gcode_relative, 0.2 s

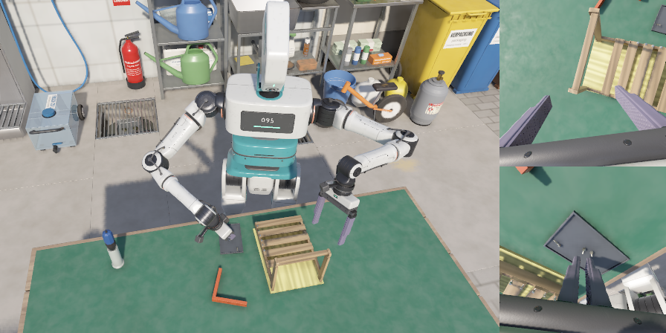R 369 -119 45, -32 33 -89, -72 -69 0, 11. L 489 235 280, 29 -12 -95, -77 -62 -16, 116. Base. Camera 1306 -53 1395, -71 0 -71, -5 100 4

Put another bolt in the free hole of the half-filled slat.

T1 G91 G1 X1.4 Y-1.6 Z-4.1 A2.9 B2.8 C0.1 S10.8
